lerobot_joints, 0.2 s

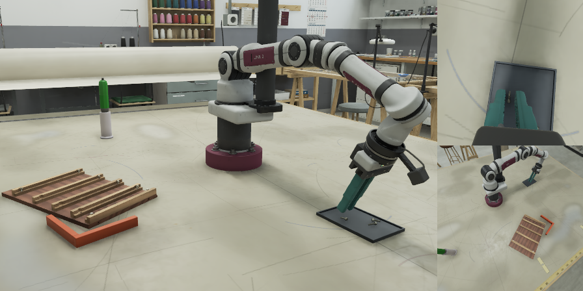R joints -93 75 39 -39 113 138, -16 460 38, 7 -43 -90, -99 -15 0, 12. Camera 574 1058 379, -43 -87 -26, -90 44 0
{"j1.pos": -93.2, "j2.pos": 74.5, "j3.pos": 39.2, "j4.pos": -39.1, "j5.pos": 112.8, "j6.pos": 138.5, "grip.pos": 15}

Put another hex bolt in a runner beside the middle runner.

{"j1.pos": -93.2, "j2.pos": 75.0, "j3.pos": 39.4, "j4.pos": -38.6, "j5.pos": 111.6, "j6.pos": 139.0, "grip.pos": 15}
